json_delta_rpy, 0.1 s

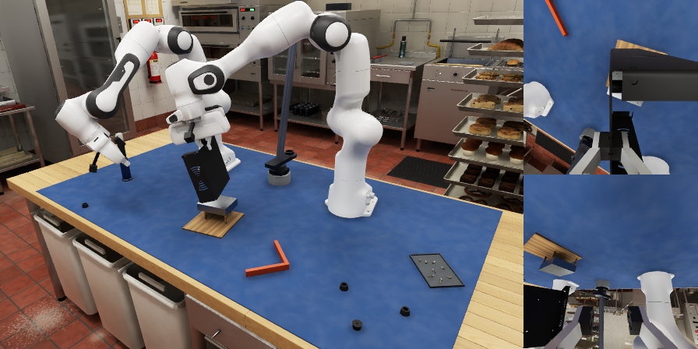R 537 -325 206, -53 31 -79, -41 -91 -8, 33. L 434 8 295, -11 25 -96, 45 -85 -27, 1. Camera 1257 891 717, -72 -57 -40, -61 79 -3

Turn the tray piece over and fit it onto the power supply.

{"right": {"position": {"x": 7.6, "y": -16.3, "z": -10.7}, "rotation": {"roll": -1.2, "pitch": -2.6, "yaw": 0.7}, "grip": 0.45}, "left": {"position": {"x": 1.8, "y": -3.4, "z": -5.7}, "rotation": {"roll": 4.2, "pitch": 1.7, "yaw": -2.2}, "grip": 0.00}}
